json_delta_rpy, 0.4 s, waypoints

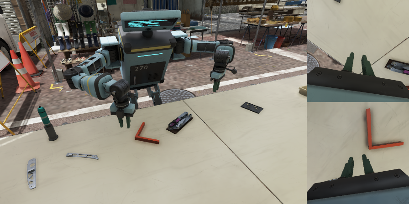R 562 -266 852, 0 0 -100, 50 87 0, 26. L 457 340 892, 0 0 -100, 53 -85 0, 24. Base. Camera 1272 -333 1413, -81 25 -52, 32 95 -3

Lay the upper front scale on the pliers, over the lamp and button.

{"right": {"position": {"x": -0.4, "y": -0.3, "z": 0.2}, "rotation": {"roll": 0.1, "pitch": -0.1, "yaw": 0.0}}, "left": {"position": {"x": -0.1, "y": -0.5, "z": 0.4}}, "base": {"forward": 0.1, "left": -70.6, "turn_left": -0.1}}
